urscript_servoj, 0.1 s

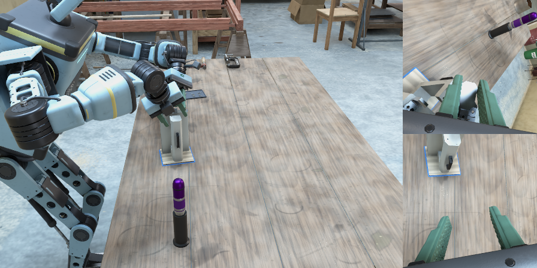R joints 124 75 -89 114 -74 65 -69, 489 -293 281, 30 47 -83, 89 18 42, 55. L joints 93 19 -65 97 -97 61 29, 500 -91 231, 5 -76 -65, -66 -52 55, 22. Torso joints 420. Base. Camera 533 -1383 831, 3 87 -49, 100 -4 -1
servoj([2.1601, 1.3007, -1.5564, 1.9973, -1.2871, 1.1342, -1.1995]) # right
rq_move(129) # right
servoj([1.6145, 0.3301, -1.1423, 1.6940, -1.6843, 1.0638, 0.5064]) # left
rq_move(203) # left
set_torso([0.420])
set_base([0.000, 0.000, 0.0000])

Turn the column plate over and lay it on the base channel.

servoj([2.1737, 1.2966, -1.5495, 1.8764, -1.3033, 1.3260, -1.2554]) # right
servoj([1.7114, 0.2457, -1.2321, 1.6451, -1.7367, 1.1547, 0.2933]) # left
rq_move(255) # left
set_base([0.000, 0.000, 0.0001])
